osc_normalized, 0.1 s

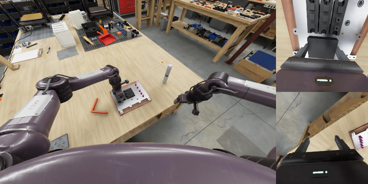R 429 -305 156, 26 0 -97, 4 100 1, 88. L 552 155 35, 0 0 -100, -88 -47 0, 90. Base. Head 0 55. Camera 128 -1 714, 57 0 -82, 0 -100 0

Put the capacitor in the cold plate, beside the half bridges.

[0.000, 0.000, 0.000, 0.000, 0.000, 0.000, -0.61, 0.000, 0.000, 0.000, 0.000, 0.000, 0.000, -0.85, 0.000, 0.000, 0.000, 0.000, 0.000]
